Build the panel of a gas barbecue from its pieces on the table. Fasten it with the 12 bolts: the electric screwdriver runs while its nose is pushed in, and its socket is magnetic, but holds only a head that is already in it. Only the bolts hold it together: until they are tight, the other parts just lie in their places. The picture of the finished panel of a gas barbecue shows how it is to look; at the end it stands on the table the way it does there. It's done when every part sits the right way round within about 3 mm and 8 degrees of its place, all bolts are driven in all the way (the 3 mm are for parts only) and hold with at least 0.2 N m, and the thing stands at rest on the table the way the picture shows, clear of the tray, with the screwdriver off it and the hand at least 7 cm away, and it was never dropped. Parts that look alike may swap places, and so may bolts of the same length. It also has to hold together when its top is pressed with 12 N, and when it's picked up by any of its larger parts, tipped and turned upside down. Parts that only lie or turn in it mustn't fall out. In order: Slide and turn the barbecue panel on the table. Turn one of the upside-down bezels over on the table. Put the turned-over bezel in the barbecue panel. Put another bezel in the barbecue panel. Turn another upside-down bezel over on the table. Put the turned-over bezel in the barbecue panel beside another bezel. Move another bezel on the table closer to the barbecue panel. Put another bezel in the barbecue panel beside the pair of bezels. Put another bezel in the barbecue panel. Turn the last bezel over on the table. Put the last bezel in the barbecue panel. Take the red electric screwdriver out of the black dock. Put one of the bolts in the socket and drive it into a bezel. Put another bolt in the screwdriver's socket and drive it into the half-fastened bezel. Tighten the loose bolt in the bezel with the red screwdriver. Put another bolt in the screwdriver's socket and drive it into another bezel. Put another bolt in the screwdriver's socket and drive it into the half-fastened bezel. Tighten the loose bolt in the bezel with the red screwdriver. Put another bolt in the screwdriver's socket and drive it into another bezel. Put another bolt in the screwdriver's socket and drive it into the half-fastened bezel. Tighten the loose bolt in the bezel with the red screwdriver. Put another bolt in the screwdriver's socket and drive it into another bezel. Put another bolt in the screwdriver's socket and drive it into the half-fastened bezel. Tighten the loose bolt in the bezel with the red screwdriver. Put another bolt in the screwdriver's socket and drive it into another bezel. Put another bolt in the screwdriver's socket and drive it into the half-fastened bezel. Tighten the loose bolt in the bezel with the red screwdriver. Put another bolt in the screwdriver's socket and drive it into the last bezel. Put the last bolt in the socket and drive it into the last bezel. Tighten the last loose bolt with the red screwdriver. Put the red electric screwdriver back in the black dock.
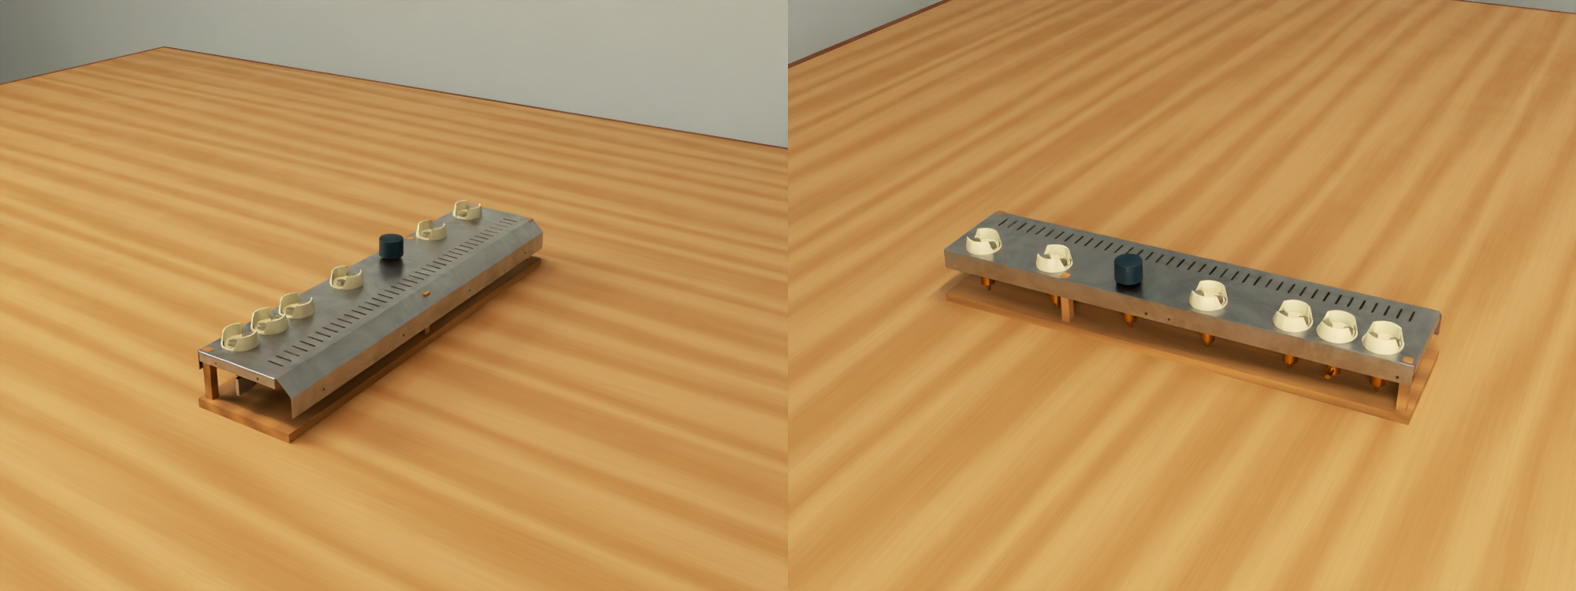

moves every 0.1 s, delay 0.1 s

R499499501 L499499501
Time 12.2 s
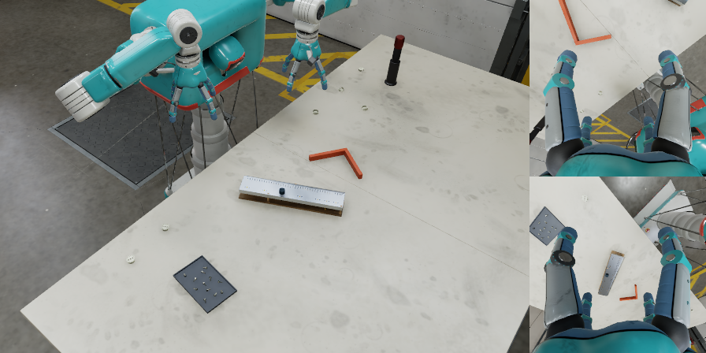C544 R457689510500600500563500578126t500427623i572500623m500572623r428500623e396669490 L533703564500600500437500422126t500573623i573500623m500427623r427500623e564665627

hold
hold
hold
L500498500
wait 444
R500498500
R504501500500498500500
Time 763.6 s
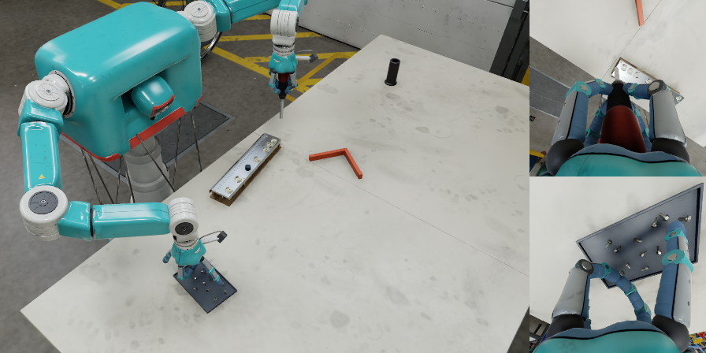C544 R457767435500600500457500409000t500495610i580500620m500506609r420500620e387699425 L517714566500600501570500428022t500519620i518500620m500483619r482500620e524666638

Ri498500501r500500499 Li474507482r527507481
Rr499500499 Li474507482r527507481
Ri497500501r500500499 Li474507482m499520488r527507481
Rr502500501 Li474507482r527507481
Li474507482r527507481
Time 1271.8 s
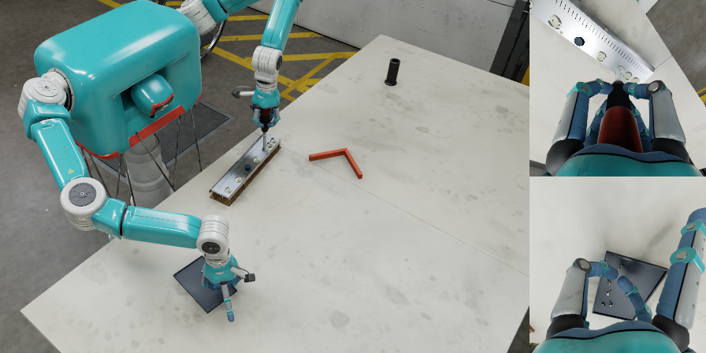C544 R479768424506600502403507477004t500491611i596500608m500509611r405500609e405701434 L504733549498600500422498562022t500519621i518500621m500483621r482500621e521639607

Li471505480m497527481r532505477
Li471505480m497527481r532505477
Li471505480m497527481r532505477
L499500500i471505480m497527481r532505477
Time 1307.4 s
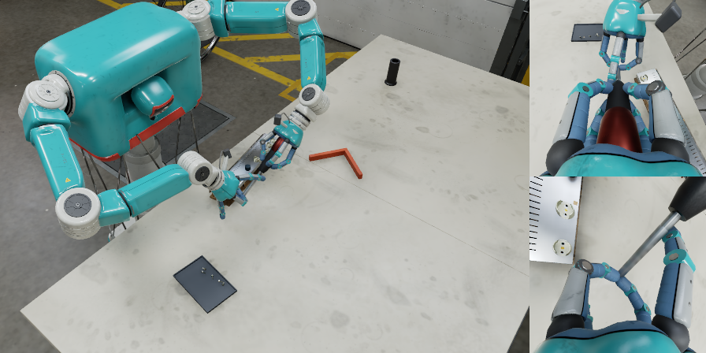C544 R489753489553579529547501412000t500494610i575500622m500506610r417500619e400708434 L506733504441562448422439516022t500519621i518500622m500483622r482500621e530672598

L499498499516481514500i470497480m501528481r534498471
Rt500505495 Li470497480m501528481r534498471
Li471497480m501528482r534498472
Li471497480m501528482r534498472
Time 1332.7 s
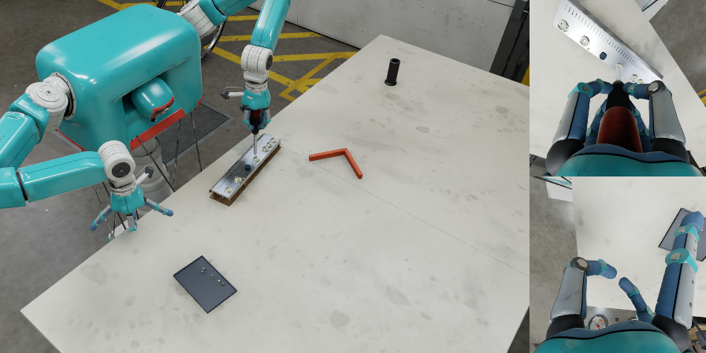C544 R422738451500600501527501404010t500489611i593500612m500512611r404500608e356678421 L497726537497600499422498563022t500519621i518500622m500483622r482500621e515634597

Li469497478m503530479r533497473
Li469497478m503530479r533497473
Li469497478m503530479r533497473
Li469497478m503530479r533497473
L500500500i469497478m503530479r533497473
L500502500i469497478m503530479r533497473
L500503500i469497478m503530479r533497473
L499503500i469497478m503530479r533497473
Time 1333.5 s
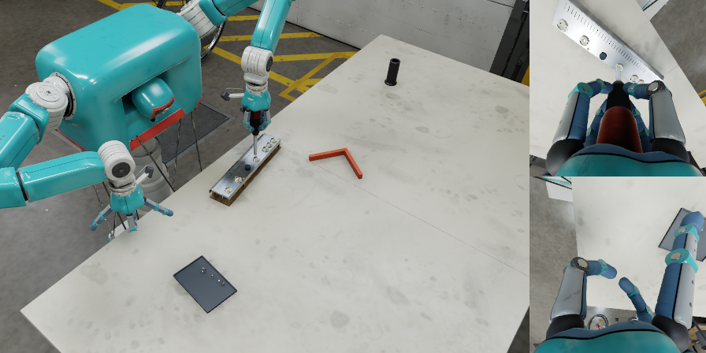C544 R422738451500600501527501404010t500489611i593500612m500512611r404500608e356678421 L497727537497600499422498563022t500519621i518500622m500483622r482500621e516634596

L499504500i469497478m503530479r533497473
L500504500i469497478m503530479r533497473e498500496
L500503500i469497478m503530479r533497473
L499501500i469497478m503530479r533497473
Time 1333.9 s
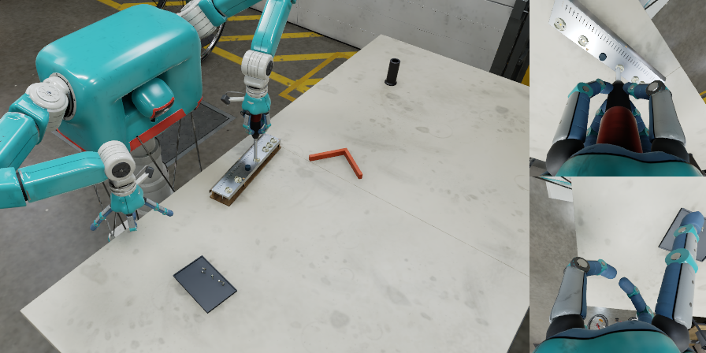C544 R422738452500600501527501404010t500489611i593500612m500512611r404500608e356678421 L497730537497600499422498563022t500519621i518500622m500483622r482500621e516635595

Li469497478m503530479r533497473
Li469497478m503530479r533497473
Li469497478m503530479r533497473
Li469497478m503530479r533497473
Li469497478m503530479r533497473
Li469497478m503530479r533497473
Li469497478m503530479r533497473
Li469497478m503530479r533497473
Li469497478m503530479r533497473
Li469497478m503530479r533497473
Li469497478m503530479r533497473
Li469497478m503530479r533497473
Li469497478m503530479r533497473
Li469497478m503530479r533497473
Li469497478m503530479r533497473
Li469497478m503530479r533497473
Li469497478m503530479r533497473
Li469497478m503530479r533497473
Li469497478m503530479r533497473
Li469497478m503530479r533497473
Li469497478m503530479r533497473
Li469497478m503530479r533497473
Li469497478m503530479r533497473
Li469497478m503530479r533497473
Li469497478m503530479r533497473
Li469497478m503530479r533497473
Li469497478m503530479r533497474
Li469497478m503530479r533497474
Li469497478m503530479r533497474
Li469497478m503530479r533497474
Li469497478m503530479r533497474
Li469497478m503530479r533497474
Li469497478m503530479r533497474
Li469497478m503530479r533497474
Li469497478m503530479r533497474
Li469497478m503530479r533497474
Li469497478m503530479r533497474
Li469497478m503530479r533497474
Li469497478m503530479r533497474
Li469497478m503530479r533497474
Li469497478m503530479r533497474
Li469497478m503530479r533497474
Li469497478m503530479r533497474
Li469497478m503530479r533497474
Lt501480488i469497478m503530479r533497474
Lt501480488i469497478m503530479r533497474
Lt501480488i469497478m503530479r533497474
Lt501480488i469497478m503530479r533497474
Lt501480488i469497478m503530479r533497474
Lt501480488i469497478m503530479r533497474
L500499501t501480488i469497478m503530479r533497474
L501500500t501480488i469497478m503530479r533497474
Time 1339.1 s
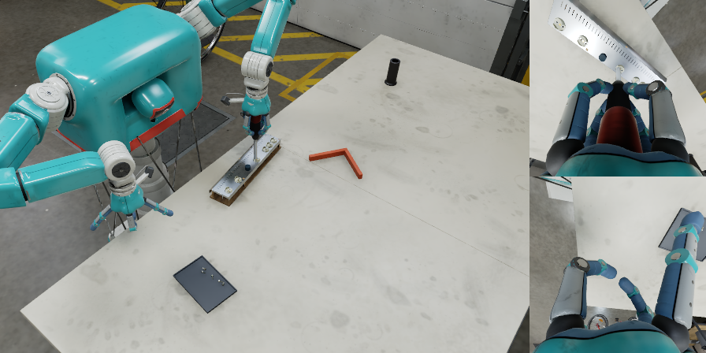C544 R422738451500600501527501404010t500489611i593500612m500512611r404500608e356678421 L497731537497600499422498563022t500519621i518500622m500483622r482500621e516635594

L500500500t501480488i469497478m503530479r533497474
L500500501t501480488i469497478m503530479r533497474
Lt501480488i469497478m503530479r533497474
Lt501480488i469497478m503530479r533497474
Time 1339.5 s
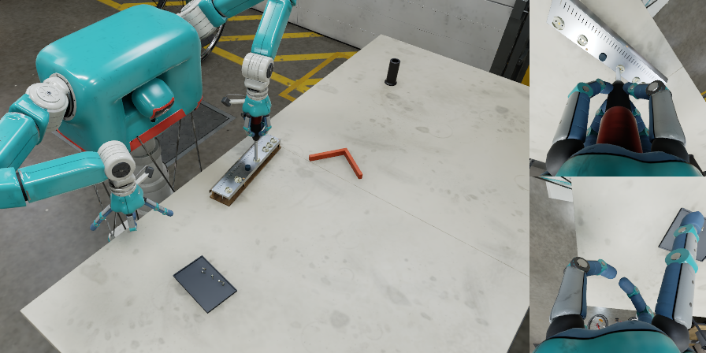C544 R422738451500600501527501404010t500489611i593500612m500512611r404500608e356678421 L497732537497600499422498563022t500519621i518500622m500483622r482500621e516636594

L499499501t501480488i469497478m503530479r533497474
Lt501480488i469497478m503530479r533497474
L499499500t501480488i469497478m503530479r533497474
L499500500t501480488i469497478m503530479r533497474
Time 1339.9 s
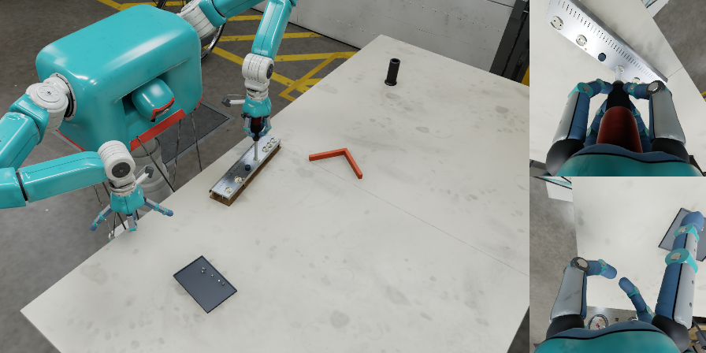C544 R422738451500600501527501404010t500489611i593500612m500512611r404500608e356678421 L497732537497600499422498563022t500519621i518500622m500483622r482500621e516636594

Lt501480488i469497478m503530479r533497474
Lt501480488i469497478m503530479r533497474
Lt501480488i469497478m503530479r533497474
Lt501480488i469497478m503530479r533497474
Lt501480488i469497478m503530479r533497474
Lt501480488i469497478m503530479r533497474
Lt501480488i469497477m503530479r533497474
Lt501480488i469497477m503530479r533497474
Lt501480488i469497478m503530479r533497474
Lt501480488i469497478m503530479r533497474
Lt501480488i469497478m504530479r533497474
Lt501480488i469497478m504530479r533497474
Lt501480488i469497478m504530479r533497474
Lt501480488i469497478m504530479r533497474
Lt501480488i469497478m504530479r533497474
Lt501480488i469497478m504530479r533497474
Lt501480488i469497478m504530479r533497474
Lt501480488i469497478m504530479r533498474
Lt501480488i469497478m504530479r533498474
Lt501480488i469497478m504530479r533498474
Lt501480488i469497478m504530479r533498474
Lt501480488i469497478m504530479r533498474
Lt501480488i469497478m504530479r533498474
Lt501480488i469497478m504530479r533498474
Lt501480488i469497478m504530479r533498474
Lt501480488i469497478m504530479r533498474
Lt501480488i469497478m504530479r533498474
Lt501480488i469497478m504530479r532498474
Lt501480488i469497478m504530479r532498474
Lt501480488i469497478m504530479r533498474
Lt501480488i469497478m504530479r533498474
Lt501480488i469497478m504530479r533498474
Lt501480488i469497478m504530479r533498474
Lt501480488i469497478m504530479r533498474
Lt501480488i469497478m504530479r532498474
Li469497478m504530480r532498475
Li469497478m504530480r532498475
Lt501480488i469497478m504530479r533498475
Lt501480488i469497478m504530479r533498475
Lt501480488i469497478m504530479r533498474
Lt501480488i469497478m504530479r532498474
Lt501480488i469497478m504530479r532498475
Lt501480488i469497478m504530479r532498475
Lt501480488i469497478m504530479r532498475
Lt501480488i469497478m504530479r532498475
Lt501480488i469497478m504530479r532498475
L499499502t501480488i469497478m504530479r532498475
L499499503t501480488i469497478m504530479r532498475
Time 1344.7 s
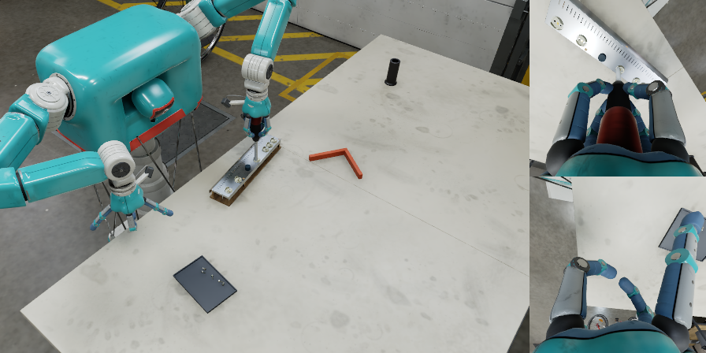C544 R422738452500600501527501404010t500489611i593500612m500512611r404500608e356678421 L497733537497600499422498563022t500519621i518500622m500483621r482500621e516636593

L499498503t501480488i469497478m504530479r532498475
Lt501480488i469497478m504530479r532498475
Lt501480488i469497478m504530479r532498475
Lt501480488i469497478m504530479r532498475
Lt501480488i468497478m504530479r532498475
L500499500t501480488i468497478m504530479r532498475
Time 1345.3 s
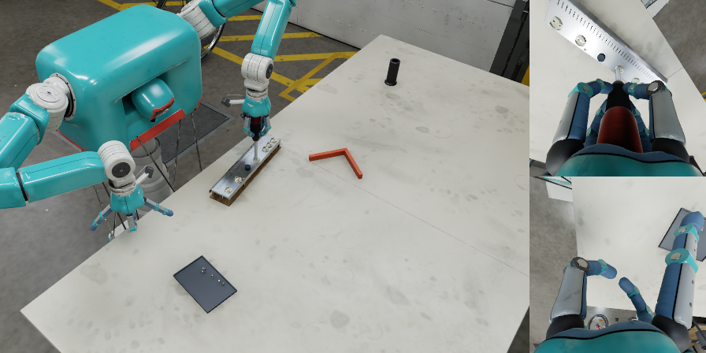C544 R422738451500600501527501404010t500489611i593500612m500512611r404500608e356678421 L497733537497600498422499563022t500519621i518500622m500483622r482500621e516636594

L500499499t501480488i468497478m504530479r532498475
Lt501480488i468497478m504530479r532498475
Lt501480488i469497478m504530479r532498475
Lt501480488i469497478m504530479r532498475
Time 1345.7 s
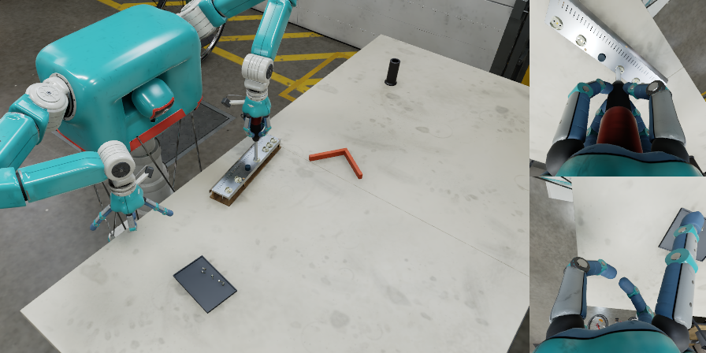C544 R422738451500600501527501404010t500489611i593500612m500512611r404500608e356678421 L497733537497600499422499563022t500519621i518500622m500483621r482500621e516636594

Lt501480488i468497478m504530479r532498475
Lt501480488i468497478m504530479r532498475
Lt501480488i468497478m504530479r532498475
Lt501480488i468497478m504530479r532498475
Lt501480488i468497478m504530479r532498475
Lt501480488i468497478m504530479r532498475
Lt501480488i468497478m504530479r532498475
Lt501480488i468497478m504530479r532498475
Lt501480488i468497478m504530479r532498475
Lt501480488i468497478m504530479r532498475
Lt501480488i468497478m504530479r532498475
Lt501480488i468497478m504530479r532498475
Lt501480488i468497477m504530479r532498475
Lt501480488i468497477m504530479r532498475
Lt501480488i468497478m504530479r532498475
Lt501480488i468497478m504530479r532498475
Lt501480488i468497477m504530479r532498475
Lt501480488i468497477m504530479r532498475
Lt501480488i468497477m504530479r532498475
Lt501480488i468497477m504530479r532498475
Lt501480488i468497477m504530479r532498475
Lt501480488i468497477m504530479r532498475
Lt501480488i468497477m504530479r532498475
Lt501480488i468497477m504530479r532498475
Lt501480488i468497477m504530479r532498475
Lt501480488i468497477m504530479r532498475
Lt501480488i468497477m504530479r532498475
Lt501480488i468497477m504530479r532498475
Lt501480488i468497477m504530479r532498475
Lt501480488i468497477m504530479r532498475
Lt501480488i468497477m504530479r532498475
Lt501480488i468498477m504530479r532498475
Lt501480488i468498477m504530479r532498475
Lt501480488i468498477m504530479r532498475
Lt501480488i468498477m504530479r532498475
Lt501480488i468498477m504530479r532498475
Lt501480488i468498477m504530479r532498475
Lt501480488i468498477m504530479r532498475
Lt501480488i468498477m504530479r532498475
Lt501480488i468498477m504530479r532498475
Lt501480488i468498477m504530479r532498475
Lt501480488i468498477m504530479r532498475
L500499500t501480488i468498477m504530479r532498475
L500500500t501480488i468498477m504530479r532498475
L500502500t501480488i468498477m504530479r532498475
L500503501t501480488i468498477m504530479r532498475
L500502501t501480488i468498477m504530479r532498475
Lt501480488i468498477m504530479r532498475
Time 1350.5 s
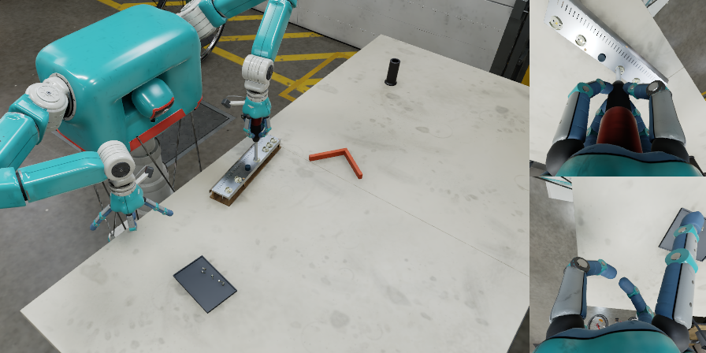C544 R421738452500600501527501404010t500489611i593500612m500512611r404500608e356678421 L497733537497600499422498563022t500519621i518500622m500483621r482500621e517637593

Lt501480488i468498477m504530479r532498475
Lt501480488i468498477m504530479r532498475
Lt501480488i468498477m504530479r532498475
Lt501480488i468498477m504530479r532498475
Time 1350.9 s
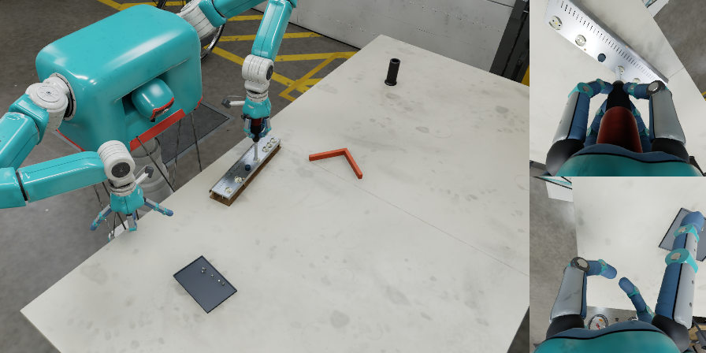C544 R421738452500600501527501404010t500489611i593500612m500512611r404500608e356678421 L497733537497600499422498563022t500519621i518500622m500483621r482500621e517637593

Lt501480488i468498477m504530479r532498475
Lt501480488i468498477m504530479r532498475
Lt501480488i468498477m504530479r532498475
Lt501480488i468498477m504530479r532498475
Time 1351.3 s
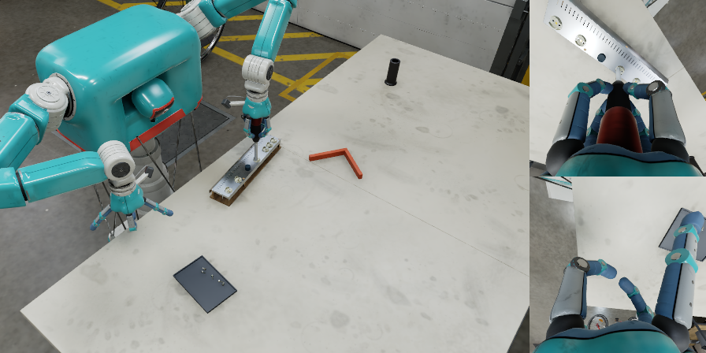C544 R421738452500600501527501404010t500489611i593500612m500512611r404500608e356678421 L497733537497600499422498563022t500519621i518500622m500483621r482500621e517637593

Lt501480488i468498477m504530479r532498475
Lt501480488i468498477m504530479r532498475
Lt501480488i468498477m504530479r532498475
Lt501480488i468498477m504530479r532498475
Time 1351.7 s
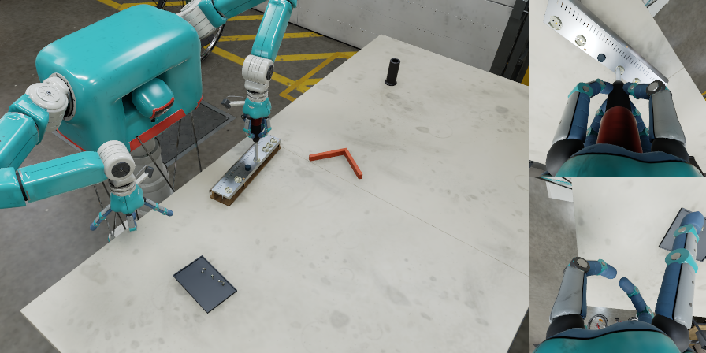C544 R422738452500600501527501404010t500489611i593500612m500512611r404500608e356678421 L497733537497600499422498563022t500519621i518500622m500483621r482500621e517637593

Lt501480488i468498477m504530479r532498475
Lt501480488i468498477m504530479r532498475
Lt501480488i468498477m504530479r532498475
Lt501480488i468498477m504530479r532498475
Lt501480488i468498477m504530479r532498475
L500499501t501480488i468498477m504530479r532498475
L500498501t501480488i468498477m504530479r532498475
Lt501480488i468498477m504530479r532498475
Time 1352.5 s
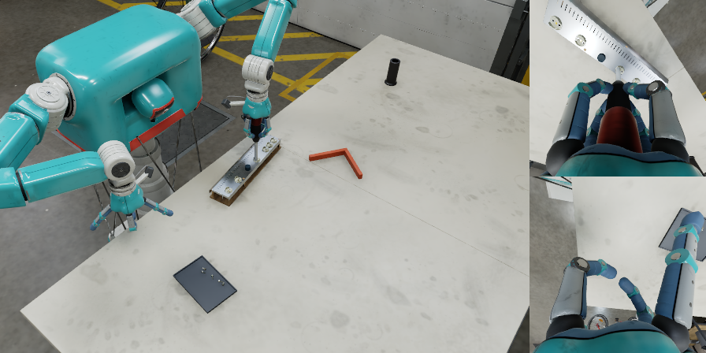C544 R422738452500600501527501404010t500489611i593500612m500512611r404500608e356678421 L497733537497600499422498563022t500519621i518500622m500483621r482500621e517637593

Lt501480488i468498477m504530479r532498475
Lt501480488i468498477m504530479r532498475
Lt501480488i468498477m504530479r532498476
Lt501480488i468498477m504530479r532498476
Lt501480488i468498477m504530479r532498476
Lt501480488i468498477m504530479r532498476
Lt501480488i468498477m504530479r532498476
Lt501480488i468498477m504530479r532498476
Lt501480488i468498477m504530479r532498476
Lt501480488i468498477m504530479r532498476
Lt501480488i468498477m504530479r532498476
Lt501480488i468498477m504530479r532498476
Lt501480488i468498477m504530479r532498476
Lt501480488i468498477m504530479r532498476
Lt501480488i468498477m504530479r532498476
Lt501480488i468498477m504530479r532498476
Lt501480488i468498477m504530479r532498476
Lt501480488i468498477m504530479r532498476
Lt501480488i468498477m504530479r532498476
Lt501480488i468498477m504530479r532498476
Lt501480488i468498477m504530479r532498476
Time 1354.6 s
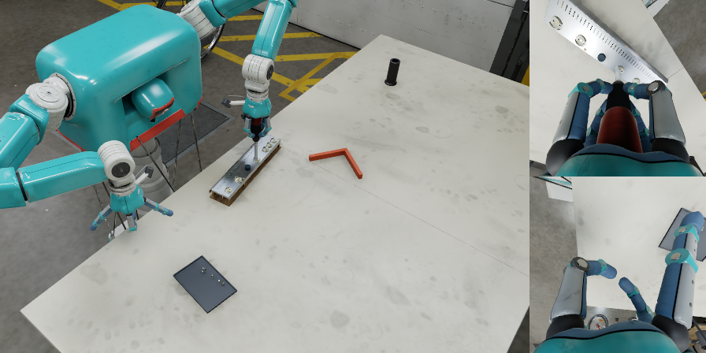C544 R422738452500600501527501404010t500489611i593500612m500512611r404500608e356678421 L497733537497600499422498563022t500519621i518500622m500483621r482500621e517637594

Lt501480488i468498477m504530479r532498476
Lt501480488i468498477m504530479r532498476
Lt501480488i468498477m504530479r532498476
Lt501480488i468498477m504530479r532498476
Lt501480488i468498477m504530479r532498476
Lt501480488i468498477m504530479r532498476
Lt501480488i468498477m504530479r532498476
Lt501480488i468498477m504530479r532498476
Lt501480488i468498477m504530479r532498476
Lt501480488i468498477m504530479r532498476
Lt501480488i468498477m504530479r532498476
Lt501480488i468498477m504530479r532498476
Lt501480488i468498477m504530479r532498476
Lt501480488i468498477m504530479r532498476
Lt501480488i468498477m504530479r532498476
Lt501480488i468498477m504530479r532498476
Lt501480488i468498477m504530479r532498476
Lt501480488i468498477m504530479r532498476
Lt501480488i468498477m504530479r532498476
Lt501480488i468498477m504530479r532498476
Lt501480488i468498477m504530479r532498476
Lt501480488i468498477m504530479r532498476
Lt501480488i468498477m504530479r532498476
Lt501480488i468498477m504530479r532498476
Lt501480488i468498477m504530479r532498476
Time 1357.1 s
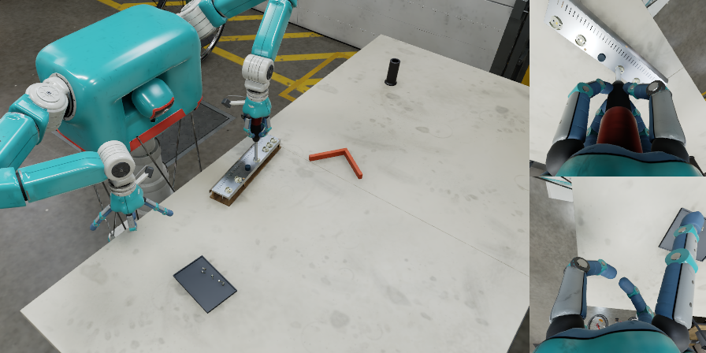C544 R422738452500600501527501404010t500489611i593500612m500512611r404500608e356678421 L497733537497600499422498563022t500519621i518500622m500483621r482500621e517637594

Lt501480488i468498477m504530479r532498476
Lt501480488i468498477m504530479r532498476
Lt501480488i468498477m504530479r532498476
Lt501480488i468498477m504530479r532498476
Lt501480488i468498477m504530479r532498476
Lt501480488i468498477m504530479r532498476
Lt501480488i468498477m504530479r532498476
Lt501480488i468498477m504530479r532498476
Lt501480488i468498477m504530479r532498476
Lt501480488i468498477m504530479r532498476
Lt501480488i468498477m504530479r532498476
Lt501480488i468498477m504530479r532498476
Lt501480488i468498477m504530479r532498476
Lt501480488i468498477m504530479r532498476
Lt501480488i468498477m504530479r532498476
Lt501480488i468498477m505530479r532498476
Lt501480488i468498477m505530479r532498476
Lt501480488i468498477m505530479r532498476
Lt501480488i468498477m505530479r532498476
Lt501480488i468498477m505530479r532498476
Lt501480488i468498477m505530479r532498476
Lt501480488i468498477m505530479r532498476
Lt501480488i468498477m505530479r531498476
Lt501480488i468498477m505530479r531498476
Lt501480488i468498477m505530479r531498476
Lt501480488i468498477m505530479r531498476
Lt501480488i468498477m505530479r531498476
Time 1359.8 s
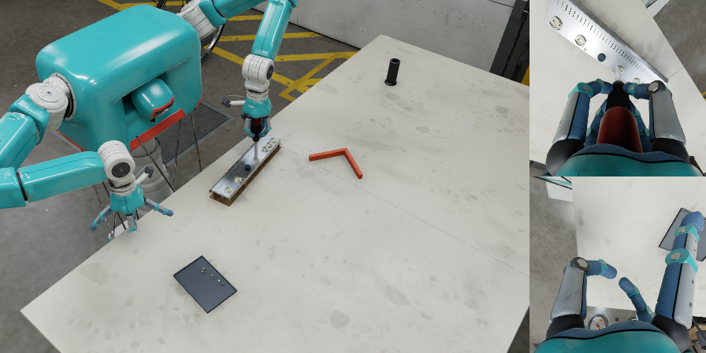C544 R422738452500600501527501404010t500489611i593500612m500512611r404500608e356678421 L497733537497600499422498563022t500519621i518500622m500483621r482500621e517637594

Lt501480488i468498477m505530479r531498476
Lt501480488i468498477m505530479r531498476
Lt501480488i468498477m505530479r531498476
Lt501480488i468498477m505530479r531498476
Lt501480488i468498477m505530479r531498476
Lt501480488i468498477m505530479r531498476
Lt501480488i468498477m505530479r531498476
Lt501480488i468498477m505530479r531498476
Lt501480488i468498477m505530479r531498476
Lt501480488i468498477m505530479r531498476
Lt501480488i468498477m505530479r531498476
Lt501480488i468498477m505530479r531498476
Lt501480488i468498477m505530479r531498477
Lt501480488i468498477m505530479r531498477
Lt501480488i468498477m505530480r531498477
Lt501480488i468498477m505530479r531498476
Lt501480488i468498477m505530479r531498477
Lt501480488i468498477m505530479r531498477
Lt501480488i468498477m505530479r531498477
Lt501480488i468498477m505530480r531498477
Lt501480488i468498477m505530480r531498477
Lt501480488i468498477m505530479r531498477
Lt501480488i468498477m505530479r531498477
Lt501480488i468498477m505530479r531498477
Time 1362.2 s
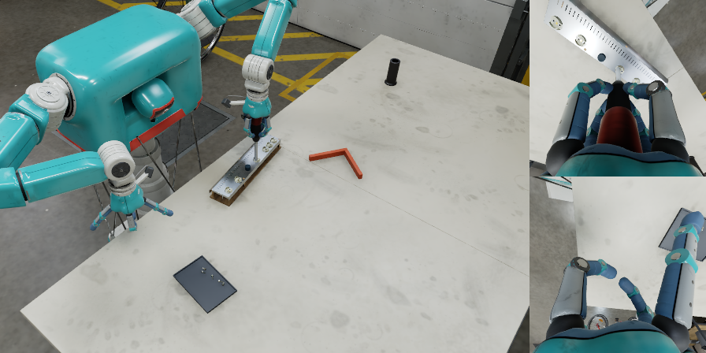C544 R422738452500600501527501404010t500489611i593500612m500512611r404500608e356678421 L497733537497600499422498563022t500519621i518500622m500483621r482500621e517637594

Lt501480488i468498477m505530479r531498477
Lt501480488i468498477m505530479r531498477
Lt501480488i468498477m505530479r531498477
Lt501480488i468498477m505530479r531498477
Lt501480488i468498477m505530479r531498477
Lt501480488i468498477m505530479r531498477
Lt501480488i468498477m505530479r531498477
Lt501480488i468498477m505530479r531498477
Lt501480488i468498477m505530479r531498477
Lt501480488i468498477m505530479r531498477
Lt501480488i468498477m505530479r531498477
Lt501480488i468498477m505530479r531498477
Lt501480488i468498477m505530479r531498477
Lt501480488i468498477m505530479r531498477
Lt501480488i468498477m505530479r531498477
Lt501480488i468498477m505530479r531498477
Lt501480488i468498477m505530479r531498477
Lt501480488i468498477m505530480r531498477
Lt501480488i468498477m505530480r531498477
Rt500499501 Lt501480488i468498477m505530479r531498477
R502499500500502500500 Lt501480488i468498477m505530479r531498477
R506501498500505500500t500498500m500501500 L500499501t501480488i468498477m505530479r531498477
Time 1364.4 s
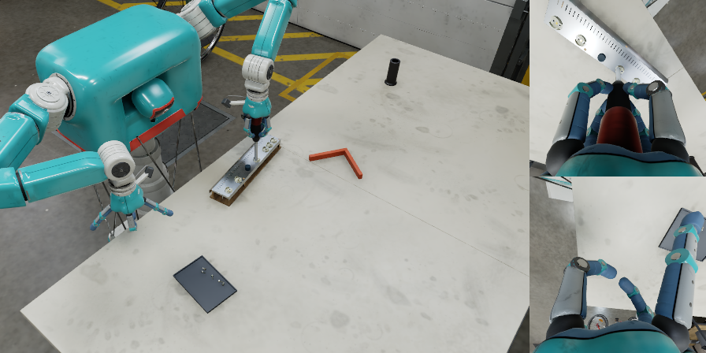C544 R422738452500600501527501404010t500489611i593500612m500512611r404500608e356678421 L497733537497600499422498563022t500519621i518500622m500483621r482500621e517637594

R513505495500509500500t500497500m500503501e513503498 L501499503498500501500t501480488i468498477m505530479r531498477
R521509492500514500500t500499500m500501501 L502499506495500502500t501480488i468498477m505530479r531498477
R529511489499519500500t500496500m500505500 L503499509493500504500t501479488i468498477m505530480r531498477
R535514486499523500500t500499500m500502500 L505500511491500505500t501479488i468498477m505530479r531498477
